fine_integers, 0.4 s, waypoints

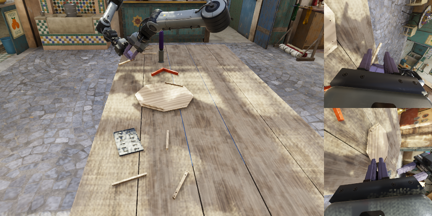R 224 -139 154, 0 87 -50, 0 50 87, 9. L 310 -73 209, 20 -61 -77, 25 -73 64, 36. Base. Camera 1108 771 595, -67 -51 -54, -61 79 1
22365,-13899,15417,-69,-27202,-15675,863,31033,-7289,20904,24161,3923,1309,3553,0,0,0

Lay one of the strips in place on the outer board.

22411,-13913,15437,-56,-27217,-15678,0,28781,-9290,20854,25820,837,289,3553,-12,-2,1
